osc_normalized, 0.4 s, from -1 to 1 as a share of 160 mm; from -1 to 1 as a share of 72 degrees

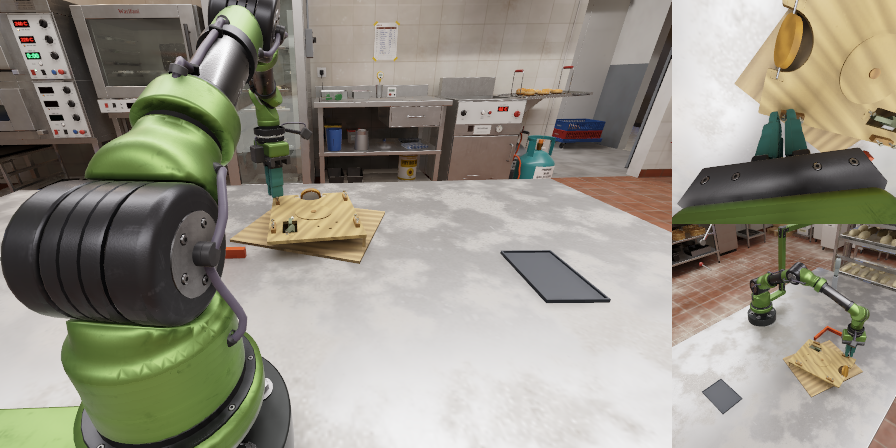R 562 7 62, 0 0 -100, -84 -54 0, 10. Camera -174 -122 314, 90 -2 -43, -3 -100 -1

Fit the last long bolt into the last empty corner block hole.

[0.011, -0.003, 0.006, 0.000, 0.000, 0.000, 0.78]
